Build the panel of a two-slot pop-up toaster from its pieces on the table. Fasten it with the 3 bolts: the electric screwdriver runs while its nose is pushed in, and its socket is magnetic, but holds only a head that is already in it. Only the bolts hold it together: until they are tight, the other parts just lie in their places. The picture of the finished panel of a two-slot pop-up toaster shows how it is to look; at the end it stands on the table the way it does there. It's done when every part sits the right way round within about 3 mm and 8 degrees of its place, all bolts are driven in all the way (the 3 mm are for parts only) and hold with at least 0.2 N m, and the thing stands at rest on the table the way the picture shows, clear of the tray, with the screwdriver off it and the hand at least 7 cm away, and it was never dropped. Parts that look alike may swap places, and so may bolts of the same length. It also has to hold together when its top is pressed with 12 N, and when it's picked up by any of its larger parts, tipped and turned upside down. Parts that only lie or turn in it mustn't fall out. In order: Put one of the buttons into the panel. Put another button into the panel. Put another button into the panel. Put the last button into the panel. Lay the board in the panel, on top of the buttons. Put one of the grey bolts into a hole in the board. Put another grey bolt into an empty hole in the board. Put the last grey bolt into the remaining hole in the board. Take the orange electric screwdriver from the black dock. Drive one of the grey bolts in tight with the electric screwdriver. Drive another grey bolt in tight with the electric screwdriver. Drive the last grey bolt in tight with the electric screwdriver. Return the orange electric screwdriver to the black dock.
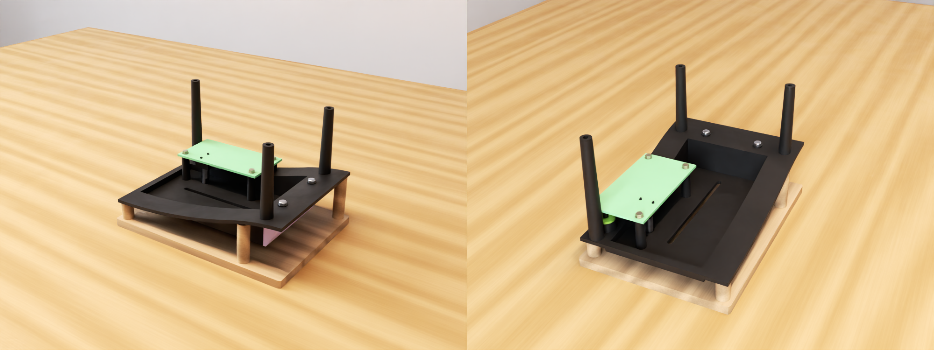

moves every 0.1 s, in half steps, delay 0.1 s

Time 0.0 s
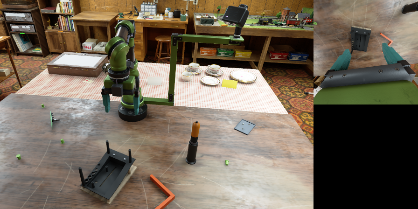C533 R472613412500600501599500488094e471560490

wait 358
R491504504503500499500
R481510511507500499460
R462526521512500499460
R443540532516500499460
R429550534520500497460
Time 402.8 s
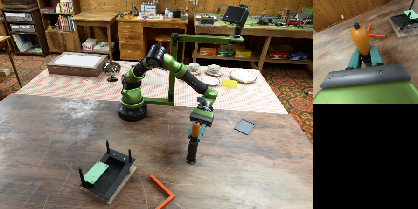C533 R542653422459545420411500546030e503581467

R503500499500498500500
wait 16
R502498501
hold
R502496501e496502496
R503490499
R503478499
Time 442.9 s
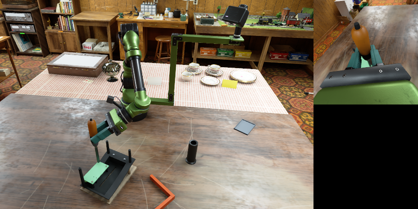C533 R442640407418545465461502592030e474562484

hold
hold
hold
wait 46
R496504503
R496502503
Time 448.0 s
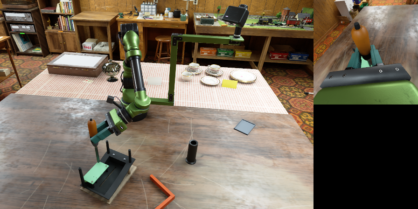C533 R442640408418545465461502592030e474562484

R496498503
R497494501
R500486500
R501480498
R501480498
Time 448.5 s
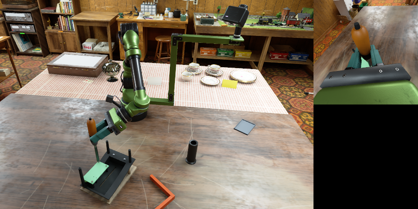C533 R441639408418546466462501592030e474562485

R500486500
R500492500
hold
hold
hold
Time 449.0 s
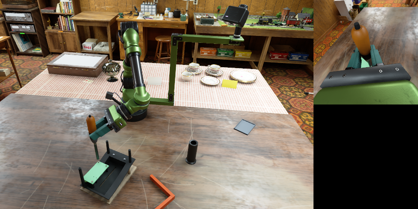C533 R442636407418546466462501592030e474561487

hold
hold
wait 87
R501502498
R501508498
R501512498
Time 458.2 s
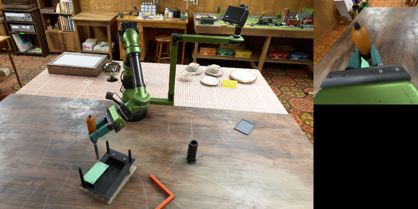C533 R442636407418546466462501592030e474561486

R501514498
R501510498
R500508500
R502506501
hold
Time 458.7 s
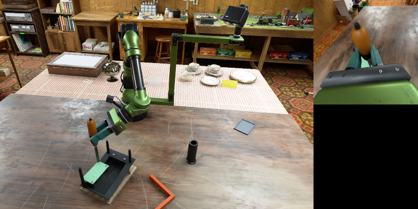C533 R442640407418546466462501592030e474562484

hold
R500500500
hold
hold
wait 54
R500502500
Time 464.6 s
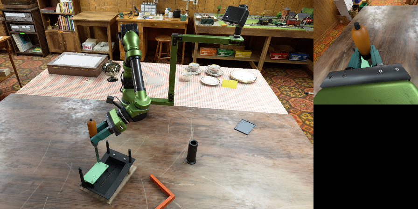C533 R442640407418546466462501592030e475563484

R500506500
R500510500
R500510500
R500508500
hold
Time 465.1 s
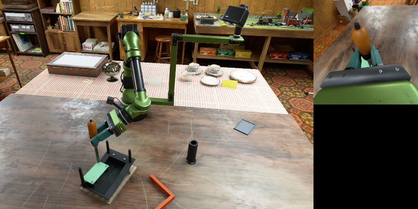C533 R442641407418546466462500592030e475563483

R500508500
hold
hold
hold
R501508498
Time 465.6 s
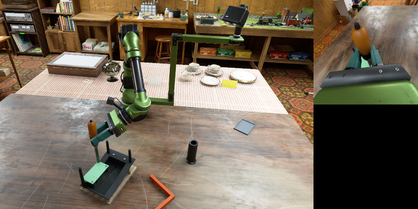C533 R442641407418546466462500592030e475563483

hold
hold
R500506500
hold
R499506502
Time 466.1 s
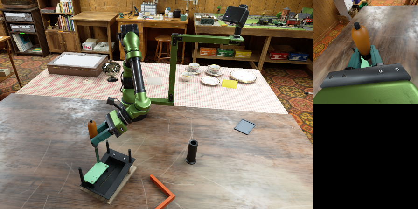C533 R442641407418546466462500592030e475563483

hold
R500508500
hold
hold
hold
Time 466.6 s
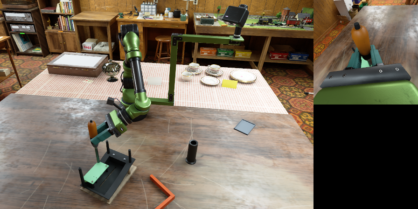C533 R442642407418546466462500592030e475563483

R498508499
hold
hold
hold
hold
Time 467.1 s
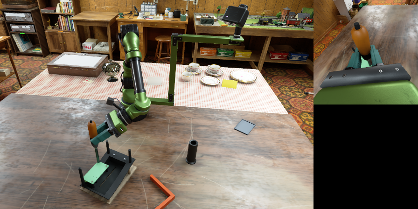C533 R442642407418546466462500592030e475563483

R500508500
hold
hold
hold
hold
